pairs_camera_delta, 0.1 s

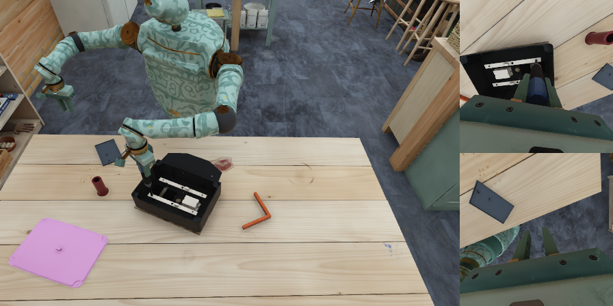R -743 -204 1297, -5 65 76, -99 -14 6, 24. L -319 66 1056, -5 66 75, -73 -54 42, 27. Base. Camera 1083, 4 -65 -76

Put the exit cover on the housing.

R: position x=+0 y=+0 z=+0 | L: position x=+1 y=-13 z=-15 rotation rx=+0.0 ry=-0.1 rz=+0.1 grip=-27
